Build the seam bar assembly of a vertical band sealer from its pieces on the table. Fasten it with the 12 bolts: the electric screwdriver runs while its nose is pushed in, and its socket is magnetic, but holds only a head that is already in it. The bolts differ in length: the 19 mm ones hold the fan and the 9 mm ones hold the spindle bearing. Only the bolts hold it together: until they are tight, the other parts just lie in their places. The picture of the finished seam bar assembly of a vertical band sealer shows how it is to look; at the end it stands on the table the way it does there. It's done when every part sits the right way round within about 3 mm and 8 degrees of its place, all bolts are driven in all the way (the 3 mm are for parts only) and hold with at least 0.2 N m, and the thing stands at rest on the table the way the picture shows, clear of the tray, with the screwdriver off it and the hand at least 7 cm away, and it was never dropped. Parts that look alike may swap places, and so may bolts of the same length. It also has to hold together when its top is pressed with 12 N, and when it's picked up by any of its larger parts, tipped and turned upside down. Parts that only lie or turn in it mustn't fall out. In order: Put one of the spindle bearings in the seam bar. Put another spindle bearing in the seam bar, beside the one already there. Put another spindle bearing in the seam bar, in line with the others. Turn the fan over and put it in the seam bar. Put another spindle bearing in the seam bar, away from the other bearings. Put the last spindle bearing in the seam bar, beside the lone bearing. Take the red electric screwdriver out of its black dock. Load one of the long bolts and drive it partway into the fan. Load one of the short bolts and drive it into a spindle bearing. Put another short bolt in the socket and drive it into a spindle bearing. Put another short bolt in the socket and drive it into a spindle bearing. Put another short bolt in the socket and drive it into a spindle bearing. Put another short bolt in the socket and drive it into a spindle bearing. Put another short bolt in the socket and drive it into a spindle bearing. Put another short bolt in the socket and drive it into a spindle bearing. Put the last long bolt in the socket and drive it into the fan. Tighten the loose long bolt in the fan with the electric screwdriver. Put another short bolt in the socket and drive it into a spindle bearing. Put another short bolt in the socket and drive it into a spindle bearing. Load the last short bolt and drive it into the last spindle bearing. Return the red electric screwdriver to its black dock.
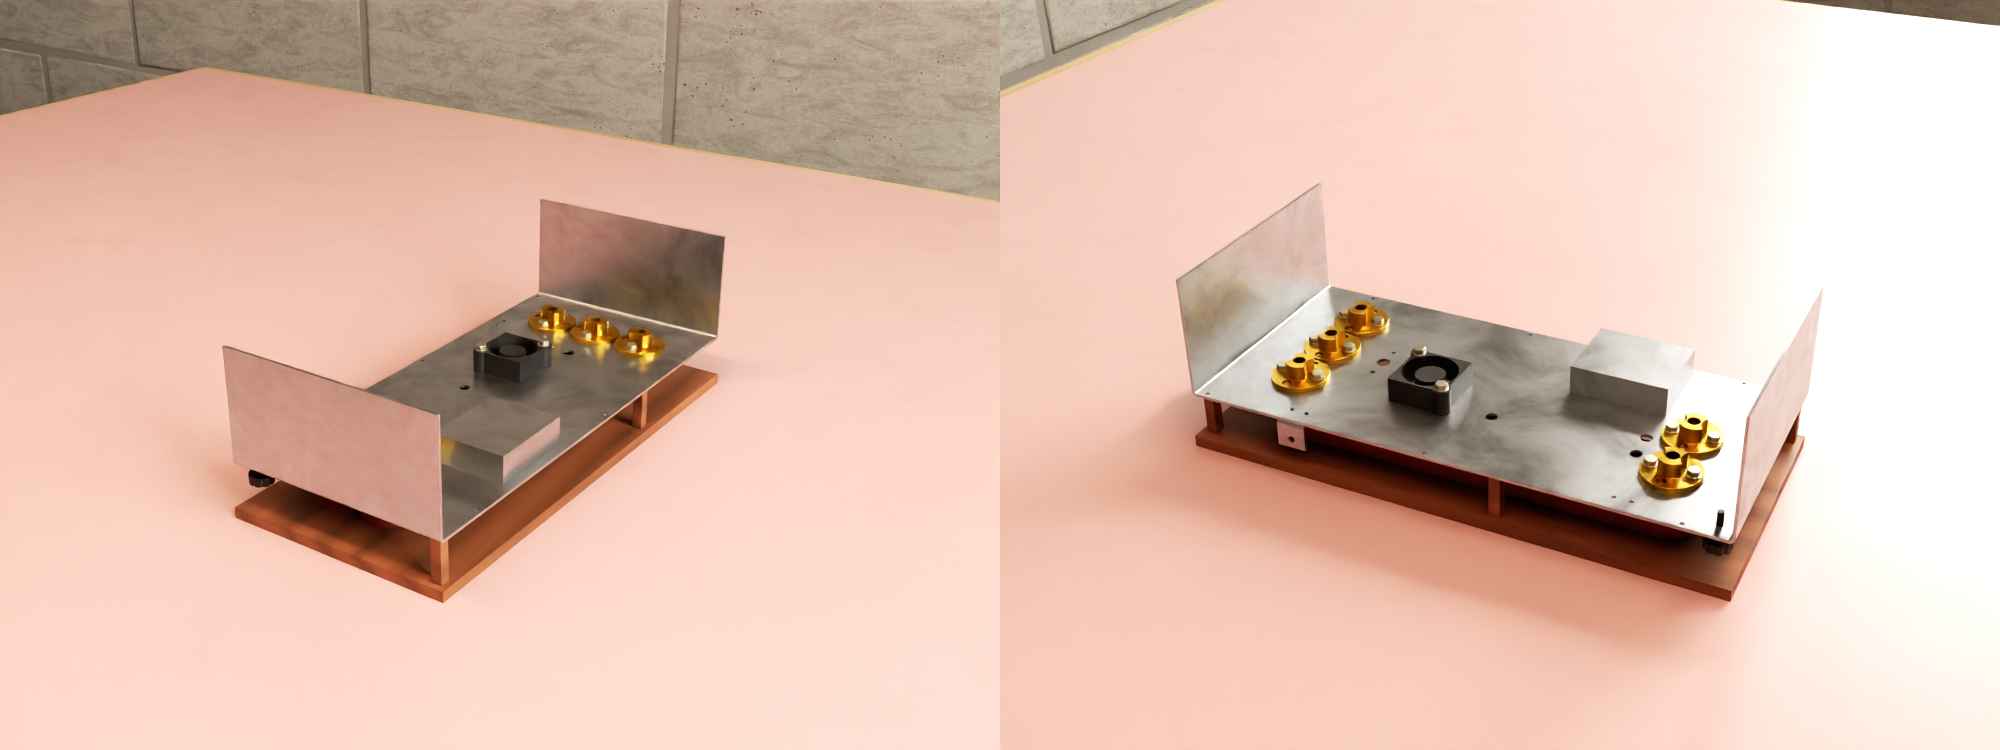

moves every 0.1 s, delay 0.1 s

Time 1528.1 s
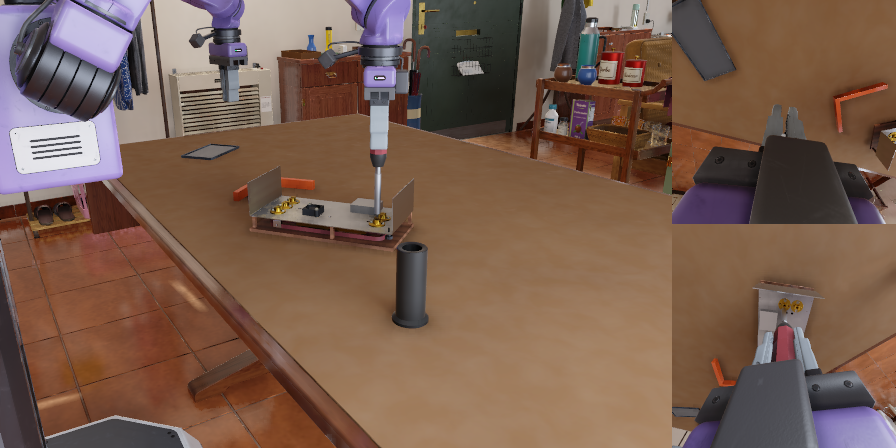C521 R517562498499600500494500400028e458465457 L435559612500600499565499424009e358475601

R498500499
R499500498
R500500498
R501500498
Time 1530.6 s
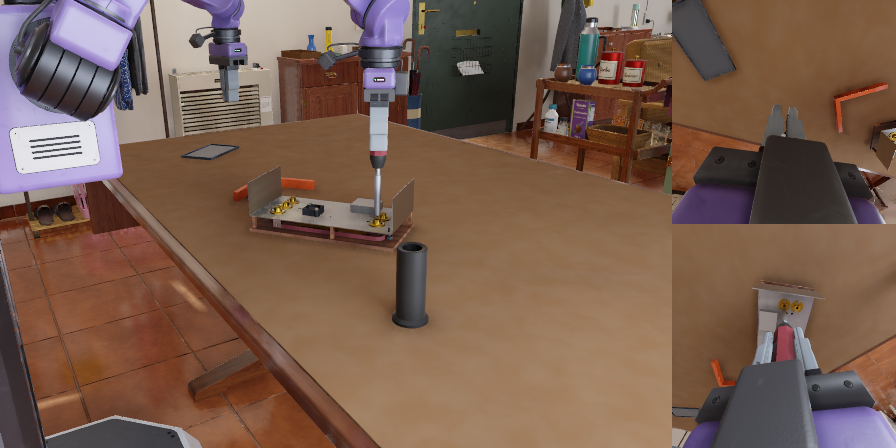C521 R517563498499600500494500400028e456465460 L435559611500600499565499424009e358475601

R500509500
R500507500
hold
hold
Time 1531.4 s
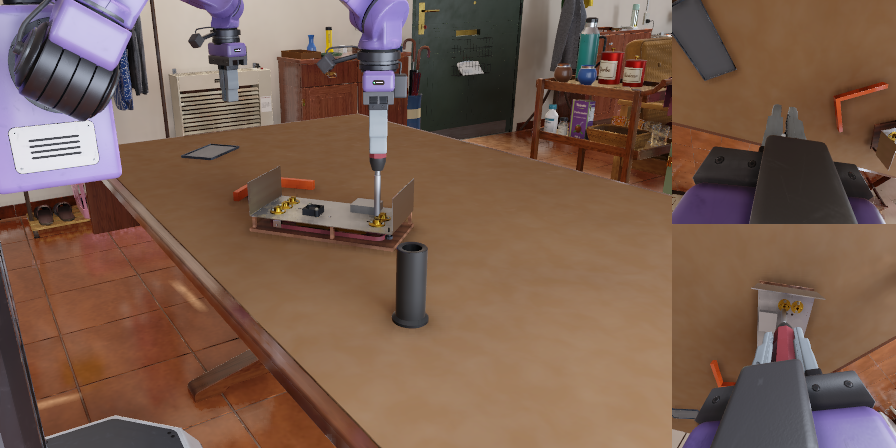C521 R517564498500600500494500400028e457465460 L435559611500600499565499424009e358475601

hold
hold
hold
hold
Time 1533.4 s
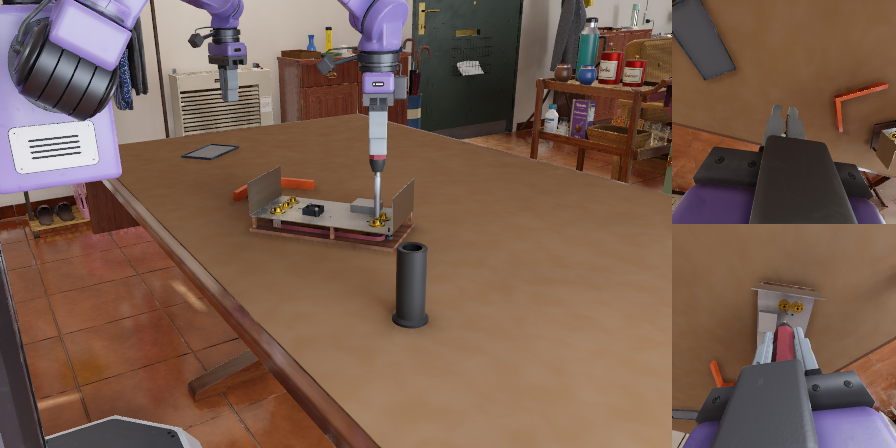C521 R517564498500600500494500400028e457465460 L435559611500600499565499424009e358475601

hold
R501507500
hold
R500507500
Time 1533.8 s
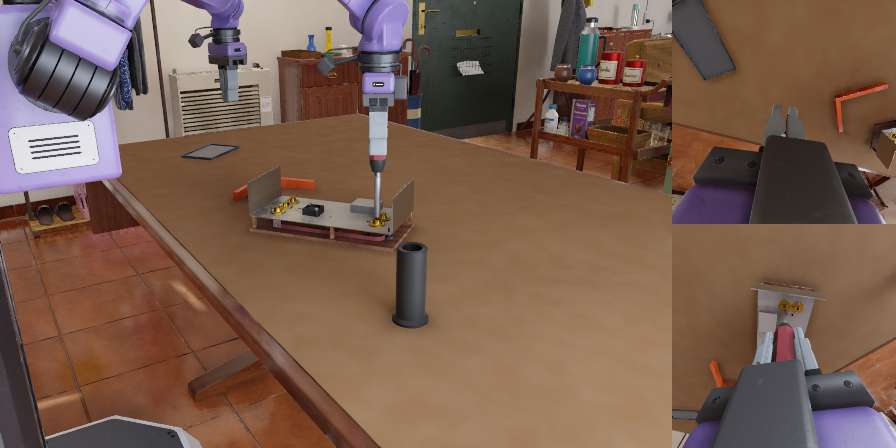C521 R517564498500600500494500400028e457466460 L435559611500600499565499424009e358475601

hold
R500507500
hold
hold
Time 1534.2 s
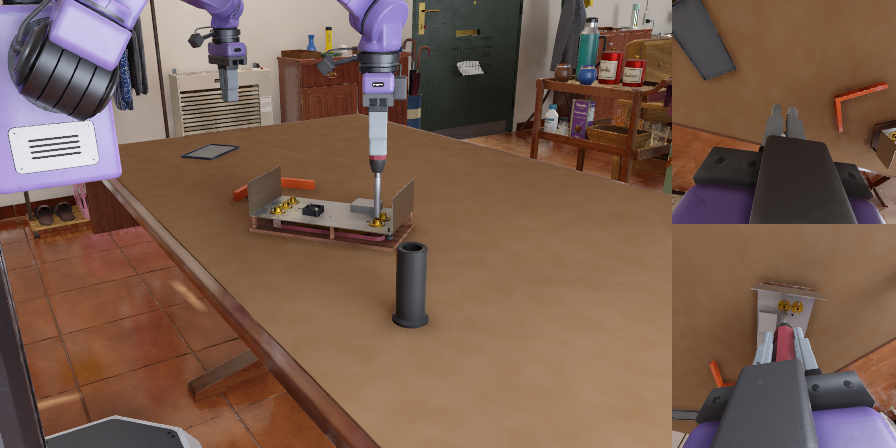C521 R517565498500600500495500400028e457465460 L435559612500600499565499424009e358475601

hold
hold
R501508500
hold
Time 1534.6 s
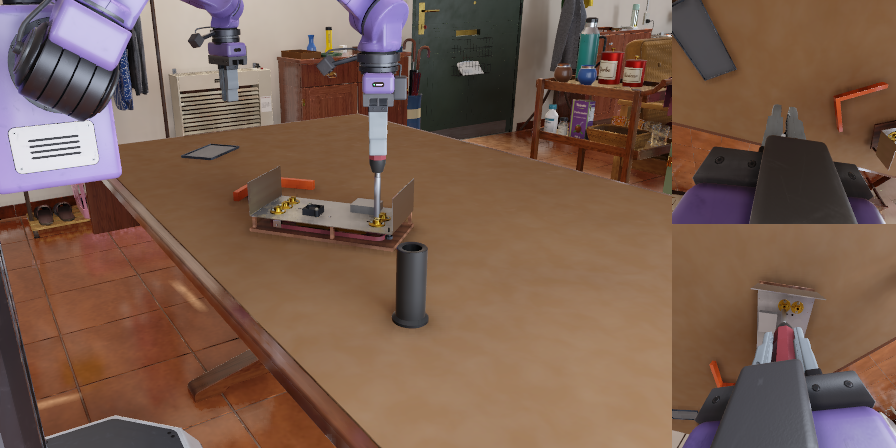C521 R517565498500600500494500400028e457465460 L435559611500600499565499424009e358475601

hold
hold
hold
hold
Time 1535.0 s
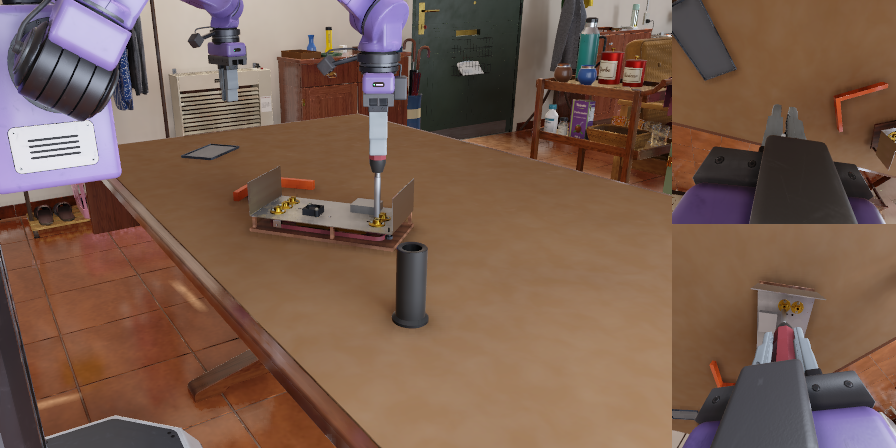C521 R517565498500600500494500400028e457466460 L435559611500600499565499424009e358475601

hold
Re496502510
hold
hold
hold
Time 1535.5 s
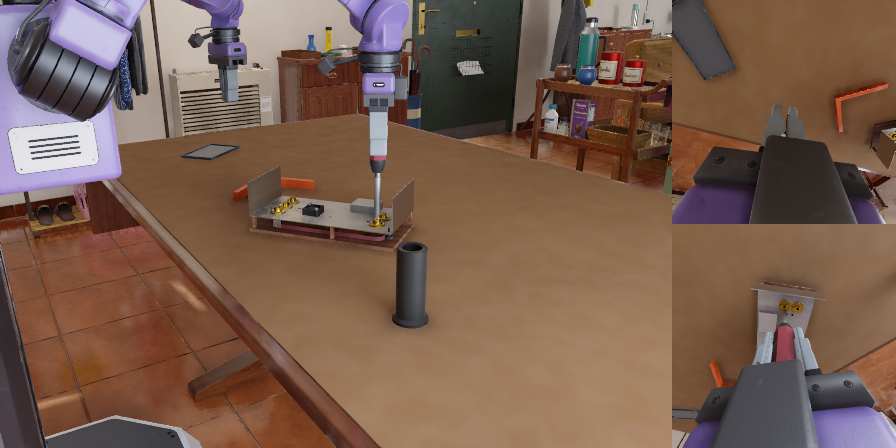C521 R517565498500600500494500400028e456466462 L435559611500600499565499424009e358476601

hold
R500506500
R500503500
R500501500
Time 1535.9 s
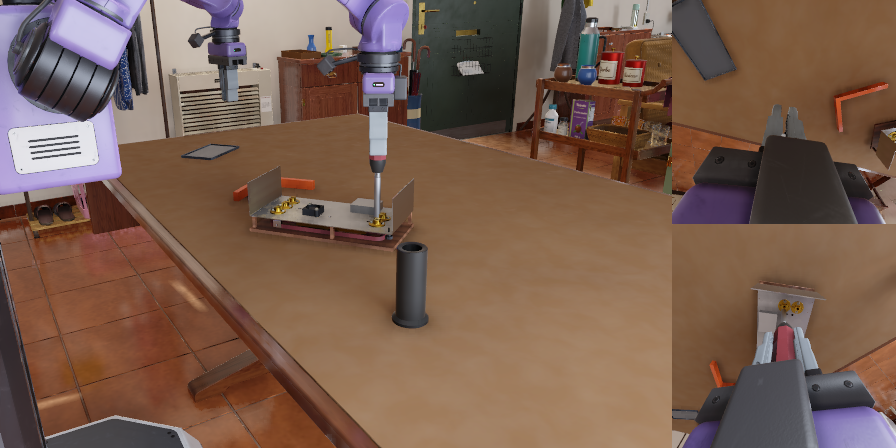C521 R517565498500600500494500400028e455466463 L435559611500600499565499424009e358476601

R500498500
R500495500
R500493500
R500491500 L500500500
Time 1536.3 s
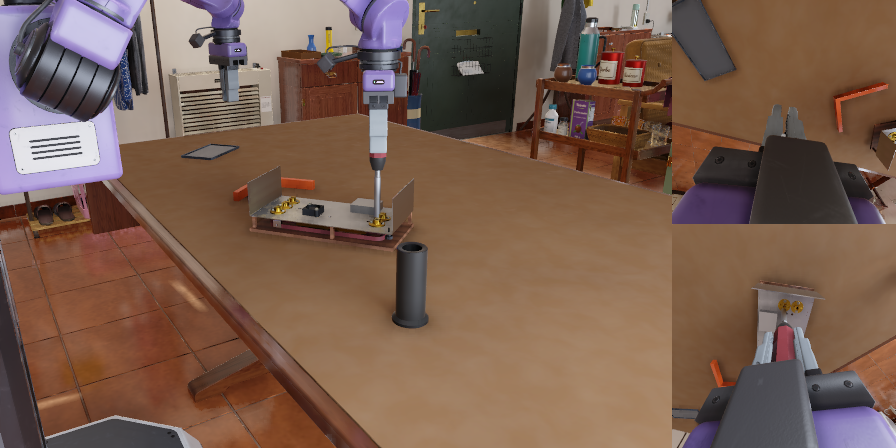C521 R517564498500600500494500400028e455465462 L435559612499600499565499424009e358476601

R500487500
hold
R499493500
R500498500
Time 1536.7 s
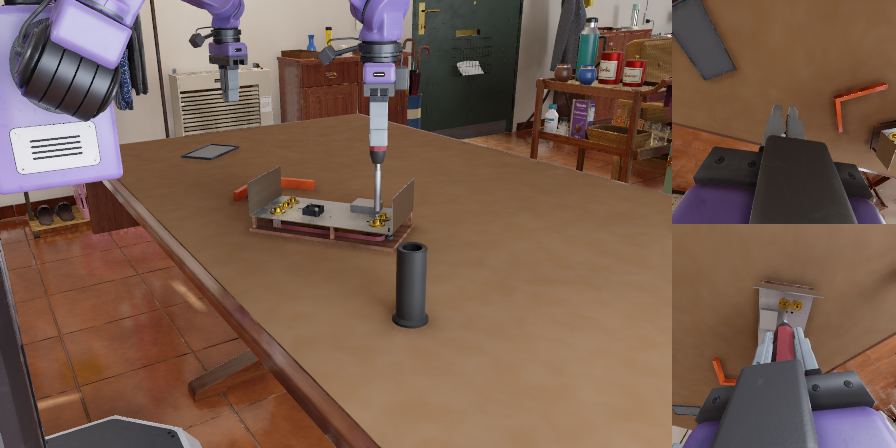C521 R517560498499600500494500400028e454464461 L435559612500600499565499424009e358475601

hold
hold
hold
hold
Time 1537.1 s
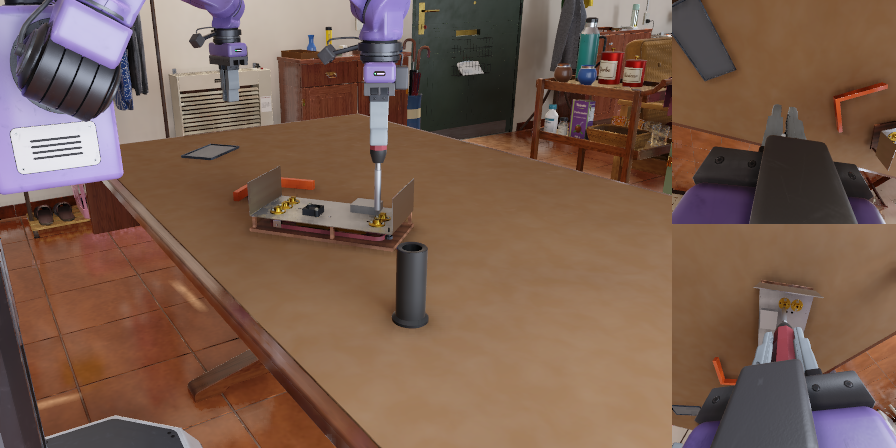C521 R517560498499600500494500400028e454464461 L435559612499600499565499424009e358475601

hold
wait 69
R500497499
R500493497
R500486494
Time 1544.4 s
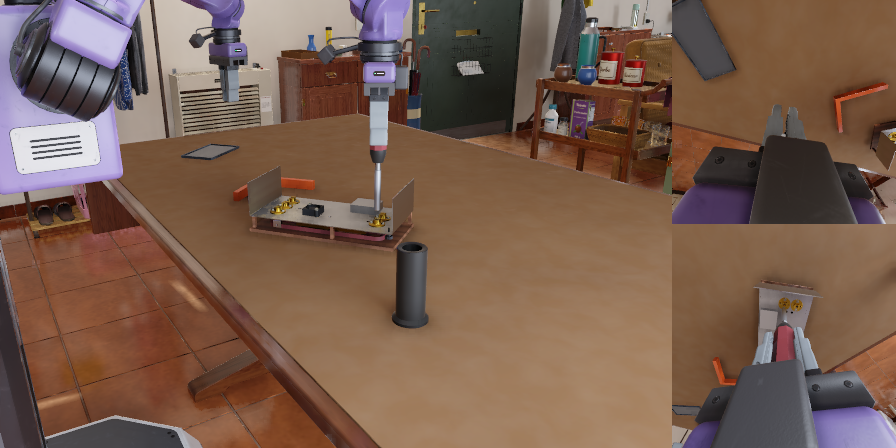C521 R517560497499600500494500400028e454464461 L435559612499600499565499424009e358476601

R501475490500501500500
R501466484
R502461477500502500500
R502462469500502500500
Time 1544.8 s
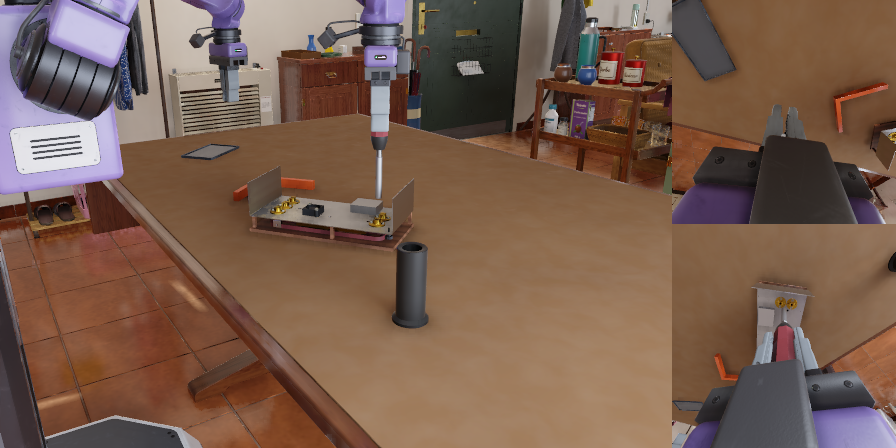C521 R518551493500600500493500400028e451461457 L435559612499600499565499424009e358476601

R503468459500502500500
R503477451500502500500
R505487443500502500500
R505493438500502500500
